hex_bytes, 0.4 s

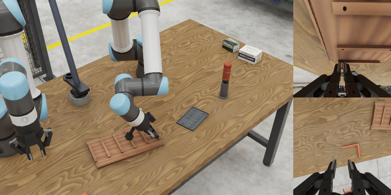R -382 839 766, 0 100 -1, 91 0 42, 30. L 9 1091 1094, 49 84 23, -43 1 90, 6. Camera 1140, -2 63 78, 100 2 0

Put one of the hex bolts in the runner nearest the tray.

800800800800800800A6080D80880E800800800F18
